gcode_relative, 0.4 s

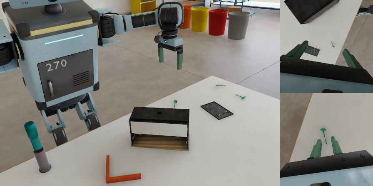R 353 -588 59, -28 45 -85, 86 51 -1, 30. L 399 367 312, 0 0 -100, -100 0 0, 110. Base. Camera 1148 -317 716, -73 49 -48, 59 80 -7

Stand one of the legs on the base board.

T1 G91 G1 X-4.2 Y-1.7 Z-6.5 A0.5 B-0.5 C0.8 S30.1
